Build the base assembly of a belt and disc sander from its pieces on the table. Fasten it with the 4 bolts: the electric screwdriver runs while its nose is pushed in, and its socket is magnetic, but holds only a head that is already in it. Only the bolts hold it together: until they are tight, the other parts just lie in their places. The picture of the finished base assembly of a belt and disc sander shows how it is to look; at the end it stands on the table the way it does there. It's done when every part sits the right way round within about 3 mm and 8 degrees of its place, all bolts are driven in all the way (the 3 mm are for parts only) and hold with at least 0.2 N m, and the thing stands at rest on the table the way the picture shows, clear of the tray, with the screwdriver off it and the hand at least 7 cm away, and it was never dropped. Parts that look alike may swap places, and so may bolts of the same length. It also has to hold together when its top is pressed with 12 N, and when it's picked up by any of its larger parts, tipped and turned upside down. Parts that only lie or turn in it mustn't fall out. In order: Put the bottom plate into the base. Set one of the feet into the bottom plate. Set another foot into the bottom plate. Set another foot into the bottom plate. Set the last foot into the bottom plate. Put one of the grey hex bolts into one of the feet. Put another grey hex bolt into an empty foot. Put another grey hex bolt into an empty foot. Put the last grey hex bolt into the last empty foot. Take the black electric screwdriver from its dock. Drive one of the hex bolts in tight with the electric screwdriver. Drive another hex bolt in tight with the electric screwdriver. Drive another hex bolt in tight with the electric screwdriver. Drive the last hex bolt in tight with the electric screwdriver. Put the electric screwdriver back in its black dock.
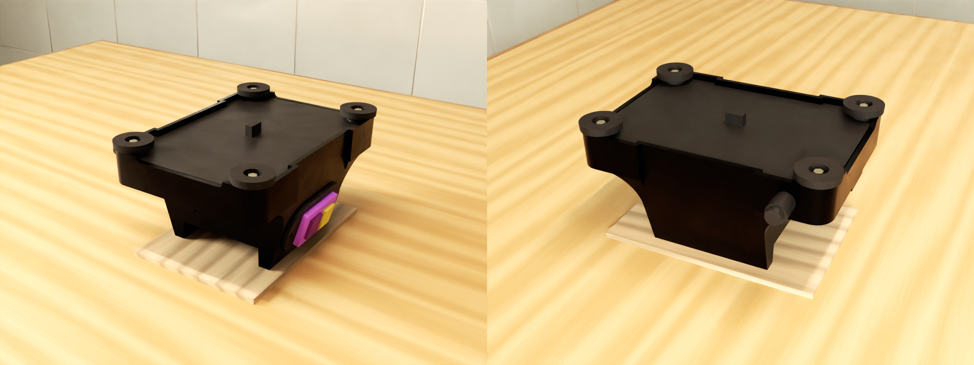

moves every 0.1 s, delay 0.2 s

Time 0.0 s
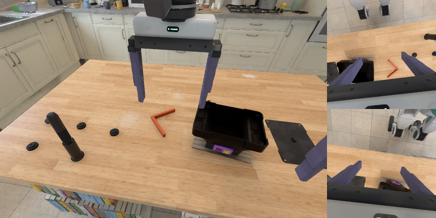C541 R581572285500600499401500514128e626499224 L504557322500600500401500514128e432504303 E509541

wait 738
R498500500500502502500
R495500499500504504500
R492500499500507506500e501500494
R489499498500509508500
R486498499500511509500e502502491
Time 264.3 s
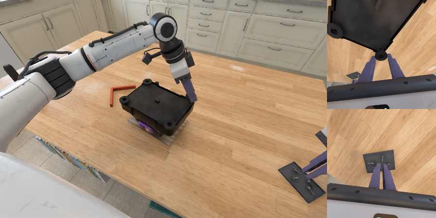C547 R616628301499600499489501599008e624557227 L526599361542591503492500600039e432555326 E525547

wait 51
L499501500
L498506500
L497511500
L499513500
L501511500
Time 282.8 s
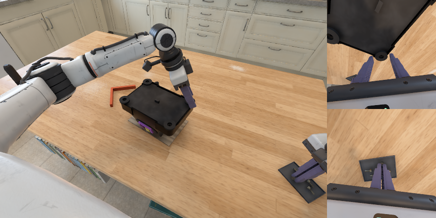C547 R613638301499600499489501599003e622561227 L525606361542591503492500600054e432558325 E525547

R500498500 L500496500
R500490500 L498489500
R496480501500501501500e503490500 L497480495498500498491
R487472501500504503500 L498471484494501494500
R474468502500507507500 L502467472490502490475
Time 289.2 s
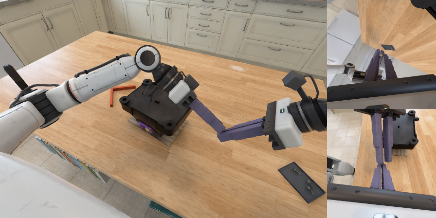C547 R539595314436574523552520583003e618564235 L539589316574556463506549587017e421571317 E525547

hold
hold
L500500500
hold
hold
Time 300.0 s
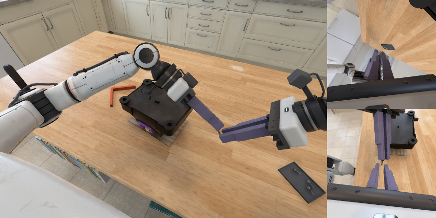C547 R543593313437574523553519583015e619562233 L536586318574557464506548587007e419570317 E525547

R546502490496501491500 L463489526506500507500
R550510491495501488500 L458496528508500508500
R551515492494500487500 L455500528509500509500e477480497
R551519492494500486500 L454502528510500510500
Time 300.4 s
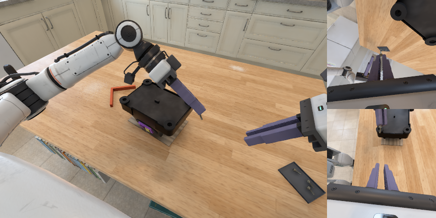C547 R562593309447582520556516582015e623557228 L521582329569566469502541591007e412563317 E525547

R550520491495500486500 L454504527510500510500
R550521492495500486500 L454505527510500509500
R550522493494500486500 L453506527510500509500
R549523493494501486500 L453508527510499510500
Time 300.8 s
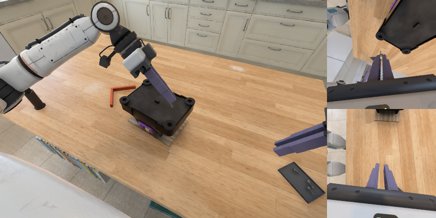C547 R584602306464593513558511581015e625554226 L500583341559578480497527596007e402556314 E525547

R548524494495501486500 L453509527510499510500
R548526494495501486500 L453510526510499510500
R546528495495500486500 L453512526509500510500
R541529496495500487500e499500504 L457515525508500508500
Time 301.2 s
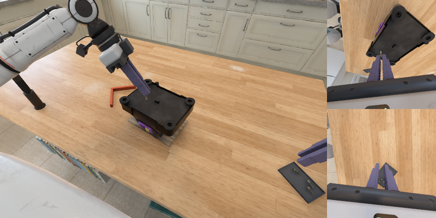C547 R605612303484599506561505579015e625554225 L479587352547588493493511599007e394551310 E525547

R533530498496500490500 L464520521507499506500e486494489
R522527501498500494500 L474521515505499504500
R510522502 L485518509502500503500
R502514502500500498500 L494514504
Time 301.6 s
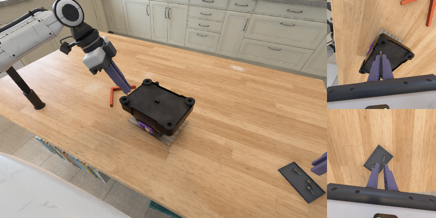C547 R620624302498600500561502579015e624555228 L464594361539592502492501600007e389549305 E525547

R500506501
L500501500501500500500
hold
hold
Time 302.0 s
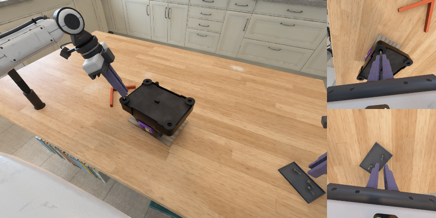C547 R620628303500600499561501579015e623556228 L462598362537593503493500600007e388550305 E525547

hold
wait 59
L500500500500500499500
L499502500500500496500
L498503500501500493500
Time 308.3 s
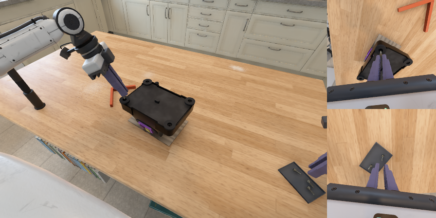C547 R620628303500600500561500579015e623556228 L462598362537593503493500600007e388549305 E525547

L498502500501500491500
L498502500501500490500
L498502500501500490500
L498502500501500490500
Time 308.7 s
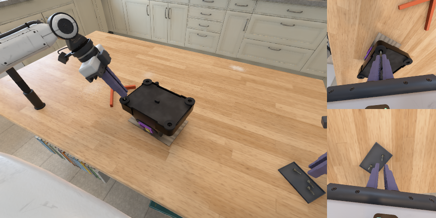C547 R620628303500600500561500579015e623556228 L461599362547588504493500600007e384548300 E525547

L497501500500500491500
L498501500500500490500
L498502500501500490500
L498502500501500490500
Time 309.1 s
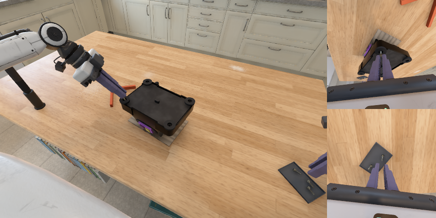C547 R620628303500600500561500579015e623556228 L460600362559580504493500600007e380546295 E525547

L498501500501500492500
L498502500500499496500
L499502500
L499502500
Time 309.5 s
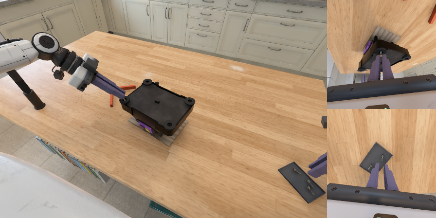C547 R620628303500600500561500579015e623556228 L459601362569572506492499600007e377544292 E525547

L498501500
L498501500
L498502500500501502500
L500502499499501507500
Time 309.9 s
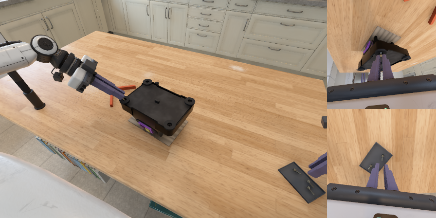C547 R620628303500600500561500579015e623556228 L459601362570571506492500600007e377544292 E525547

L501502499499500511500
L501502499499500511500
L501503500499500510500
L501503500499500511500
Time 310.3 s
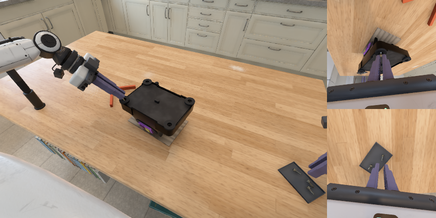C547 R620628303500600500561500579015e623556228 L459601362562578505492499600007e379546295 E525547

L501503500499500511500
L502503500499500510500
L502502500499500510500
L502502500499500510500
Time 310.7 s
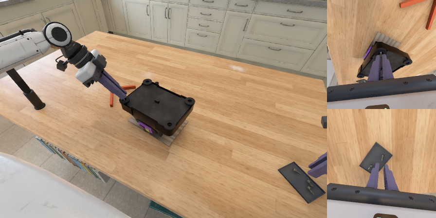C547 R620628303500600500561500579015e623556228 L460602362549587504492500600007e384549300 E525547

L502501500500500508500
L501500500500500504500
L501500500
L500502501
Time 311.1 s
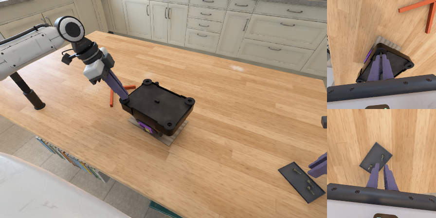C547 R620628303500600500561500579015e623556228 L461602362537593503492500600007e388551304 E525547

L500504500
L500505500
L500504500
hold
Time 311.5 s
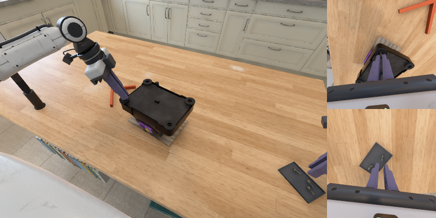C547 R620628303500600500561500579015e623556228 L461603362537593503492500600007e388551304 E525547

hold
hold
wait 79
R498504502
R495509505
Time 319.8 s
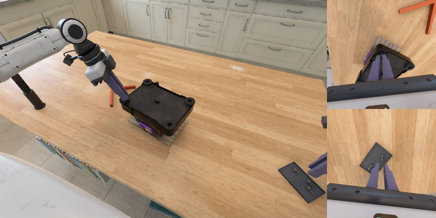C547 R620628303500600500561500579015e623556228 L461604362537593503492500600007e388551304 E525547

R493514506500499500500
R493516505500498500500
R496515504
R499512502
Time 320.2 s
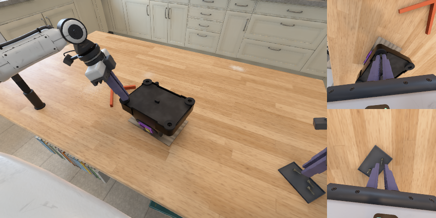C547 R618633305500600499560501580015e622559230 L461604362537593503492500600007e388551304 E525547

R500509500
R500506500
R500503500
hold
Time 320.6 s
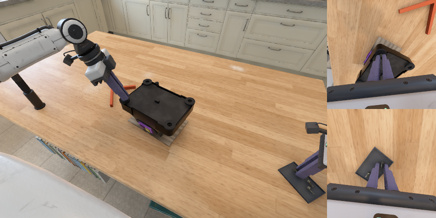C547 R618637305500600500559501580015e621561231 L461604362537593503492500600007e388551304 E525547

R500501500500500500484
hold
hold
hold
hold
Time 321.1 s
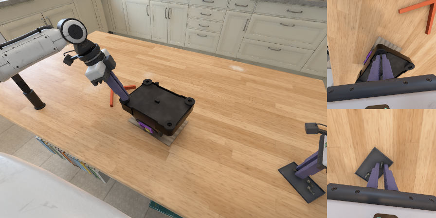C547 R618638305500600500559500580004e621561231 L461604362537593503492499600007e388551304 E525547

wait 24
L500501500500500500514
L500501500500500500510
hold
hold
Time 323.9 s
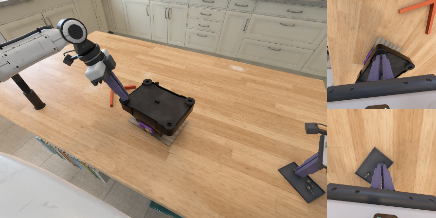C547 R618638305500600500559500580003e621561231 L461604362537593503492499600009e388551304 E525547

L501497500
L501490500
R500498500 L504482498
R500491500 L513474494498500498500
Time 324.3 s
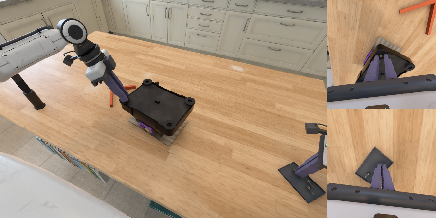C547 R618637305500600500559500580003e621561231 L462603362537593503492500600017e388551304 E525547

R496480501501500502500 L524471488496501496500
R484471501501500504500 L534475480494501494500e511499511
R471468501502500507500e504490497 L541480475492502492500
R458470502503499511500 L544484474490502490500
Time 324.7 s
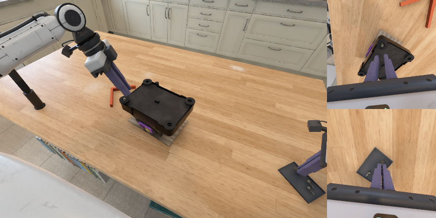C547 R616632305498600501559501580003e622558230 L469592358541591500493503600017e392550308 E525547

R450474503504499515500 L546487474490502489500
R445479503504499517500 L547490474490502490500
R444480504505499517500 L547491474490502490500
R443481504505500517500 L546492474490502489500
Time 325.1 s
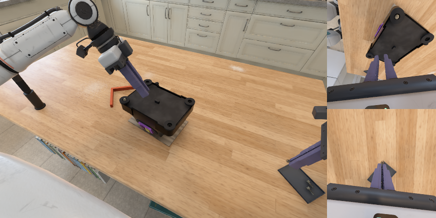C547 R597620306481598505558507581003e623558228 L489586347553584486497518598017e399554313 E525547

R444482504504500517500e498506500 L546493473490502489500
R445482505505499517500 L546493473490502490500
R445481507505499516500 L546494473490502490500
R445479507505499516500 L546497472491501490500
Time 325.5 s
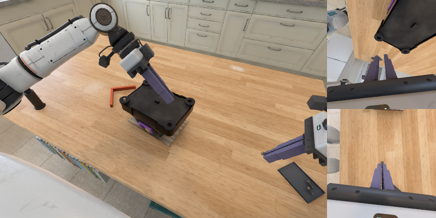C547 R572611307458590512555515582003e622561228 L509582336564571473504532595017e408560316 E525547

R447477508505499515500 L543500473492501490500
R454476510504500513500 L537505475493501493500
R464478511502500509500 L530508480495501495500
R477482509501500505500 L520510486
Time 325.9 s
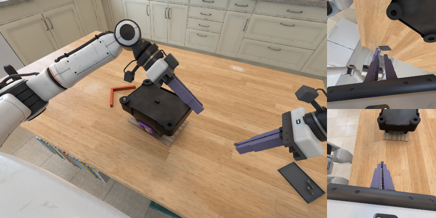C547 R549602310438577517550521584003e618565232 L529582324573557463512543589017e418568317 E525547

R487487507501500502500 L510509492
R495494503 L504505496
hold
R501500500
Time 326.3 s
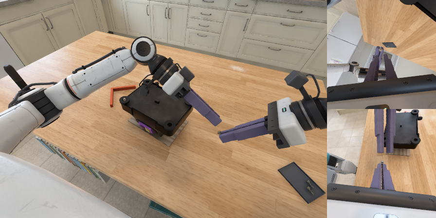C547 R540595314433573518548523585003e616565237 L536585319574554460514546588017e421571317 E525547

hold
hold
hold
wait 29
L501501499500499501500
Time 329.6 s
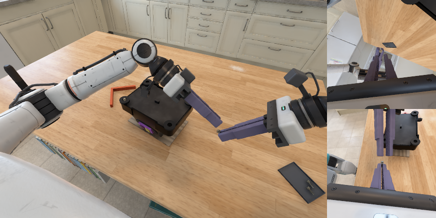C547 R540595314434573518548523585003e616565237 L536586319574554460514546588017e421571317 E525547

L502503499499498502500
L503504498499497504500
L503505498499496505500
L503505497499496504500
L502505497499498502500
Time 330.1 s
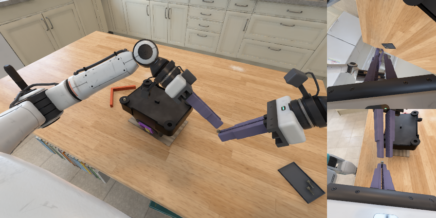C547 R540595314434573518548523585003e616565237 L537587318573557462509547588017e422571317 E525547

L502505497e500499501
L502505497
L502503499
L501501500
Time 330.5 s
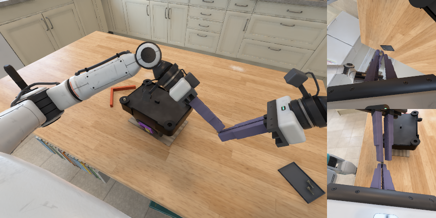C547 R540595314434573518548523585003e616565237 L538589317572559464505548587017e422570318 E525547

hold
L500500500500500500483
hold
hold
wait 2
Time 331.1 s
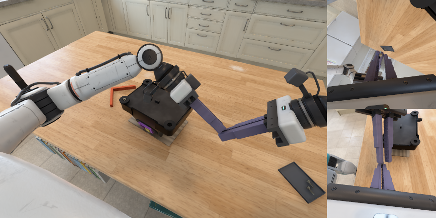C547 R540595314434573518548523585003e616565237 L539589317573559464505548588017e422570318 E525547

hold
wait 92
R500500499500500500515
R500500499500500500512
hold
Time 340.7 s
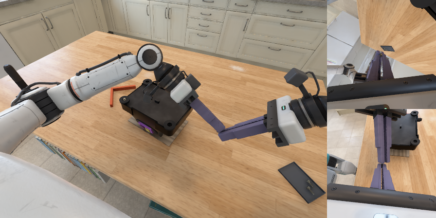C547 R540595314434573518548523584003e616565237 L539589317572558463505548587007e422570318 E525547

R500500500
R501498500 L499498500
R506493499 L496493503
R513489497501498500500 L492488508501500501500
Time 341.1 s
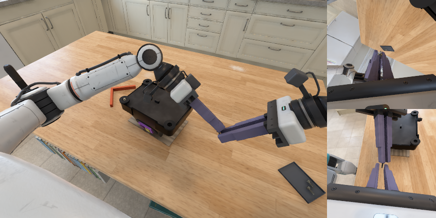C547 R540595314434573518548523584015e616565237 L539589317573559464505548588007e422570318 E525547

R524489494502494499500 L483488512505502504500
R533492491503489497500e508488494 L474492514510505508500
R535498492505483495500 L467500515515507511500
R532505493507478494500 L462508515519509513500
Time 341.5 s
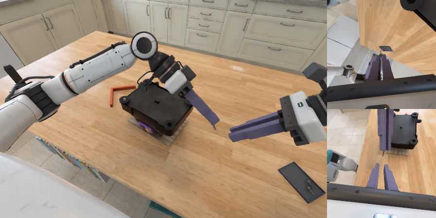C547 R550590311434573514541520589015e619562234 L531585322568565467505541591007e419565319 E525547

R529509493508476494500 L460513516520509514500
R527510494508476493500 L461515515520509514500
R526510494508476493500 L465517514519508513500
R525511494508476493500 L472518512516507512500
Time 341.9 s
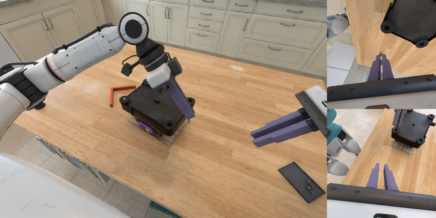C547 R563593309437578501509506599015e619559237 L514589328549585481512515598007e414558320 E525547

R525512495508476493500 L482518508510505508500
R524512495508476493500 L491515503505502504500
R523511495508476493500 L496509501
R523511495508476493500
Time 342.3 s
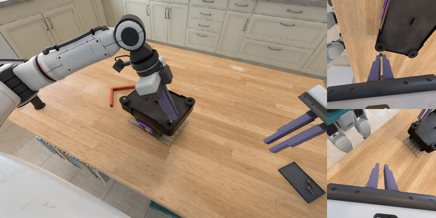C547 R574598306447584490473495596015e617557240 L506597331537593493518501598007e411556319 E525547

R523512495508476493500
R523512496508476493500e503489500
R523512497508476493500
R524512497508477493500e504491497
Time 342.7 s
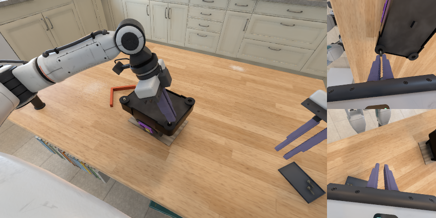C547 R584603305460590483440488579015e618554241 L505597332537593493518500598007e411556319 E525547

R524513496508477493500
R524513496508476493500
R523513496508476494500
R524514496508476494500 L500501500
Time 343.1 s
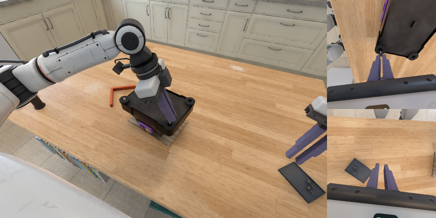C547 R594608303475595483415487551015e619552240 L506597332537593493518500598007e411556319 E525547

R524515496508476493500
R525515496508476493500
R525516496508476494500
R525518495508477494500
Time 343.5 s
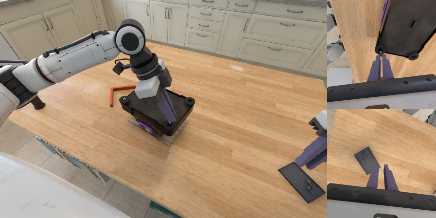C547 R605615302490599489402491516015e622553234 L506597332537593493518500598007e411557319 E525547

R524522492507480494500
R522524489506485496500
R515520490504491498500
R508514492
